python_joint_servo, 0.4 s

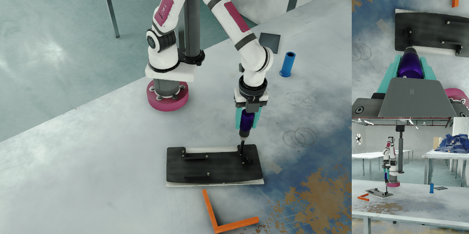R joints -51 23 100 -17 66 19, 248 310 181, -1 1 -100, 22 -98 -2, 37. Camera 812 264 857, -63 -18 -76, -21 98 -6
arm.servo_j([-0.888, 0.407, 1.748, -0.300, 1.155, 0.340])
arm.gripper.move(0.037)

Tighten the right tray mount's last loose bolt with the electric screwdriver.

arm.servo_j([-0.900, 0.397, 1.761, -0.308, 1.142, 0.354])
arm.gripper.move(0.000)
